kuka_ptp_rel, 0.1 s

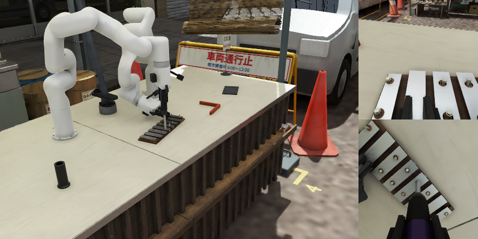R joints 22 9 19 113 -4 59 -19, 449 -8 191, 1 0 -100, 88 -47 1, 28. L joints 76 21 -6 148 -90 65 168, 359 91 41, 90 24 -37, 26 -97 0, 13. Camera 1492 -1143 757, -58 70 -41, 78 63 -3

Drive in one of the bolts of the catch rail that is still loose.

R: PTP_REL {A1 -0.06, A2 -0.57, A3 0.05, A4 -0.76, A5 0.24, A6 1.27, A7 -0.17}
R: GRIP(0.0)
